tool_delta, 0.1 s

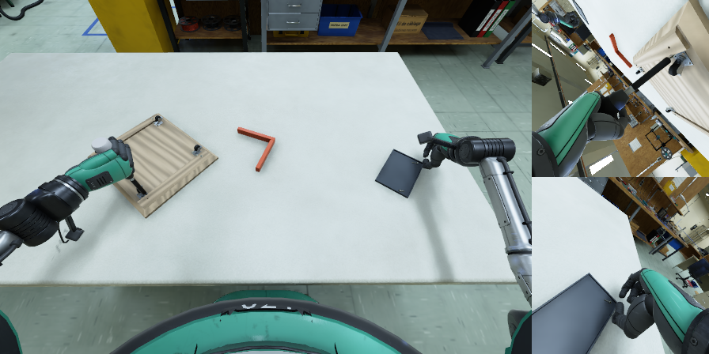R 471 535 406, 3 100 8, 38 -8 92, 1, tips 18 35 106, 19 59 108, 7 43 74, -10 40 66, -21 39 59. L -342 397 347, -27 9 96, -95 -17 -25, 0, tips 35 -64 102, 20 -38 67, 5 -37 67, -9 -33 62, -22 -32 59. Base. Head 0 52. Camera 561, 0 84 54, 100 0 0

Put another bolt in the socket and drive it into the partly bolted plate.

R500500500500500500499t500501500i500500500m500500500r500500500l500500499 L500499502500500500500t500498500i501493489m500492494r499492493l499490488 B500500500 E500500
